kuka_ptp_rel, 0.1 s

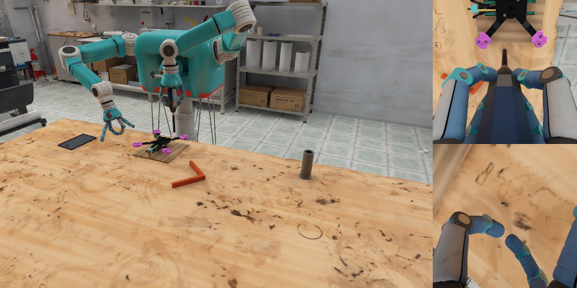R joints 74 49 -89 107 -99 51 -9, 424 -112 52, 5 32 -95, -13 -94 -32, 7, tips 0 -10 111, 96 0 108, 0 10 111, -93 0 111. L joints 117 57 -109 111 -64 65 -73, 419 179 239, -1 -1 -100, -74 -67 1, 27, tips 0 20 122, 20 0 122, 0 -20 122, -20 0 122. Torso joints 427. Base. Camera 1450 790 635, -83 -34 -44, -38 93 0

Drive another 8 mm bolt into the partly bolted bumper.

R: PTP_REL {A1 0.41, A2 -1.99, A3 0.06, A4 -1.49, A5 -0.23, A6 2.33, A7 8.35}
R: GRIP(7.8)
L: PTP_REL {A1 0.02, A2 0.25, A3 -0.07, A4 0.28, A5 -0.17, A6 -0.17, A7 0.20}
L: GRIP(12.3)
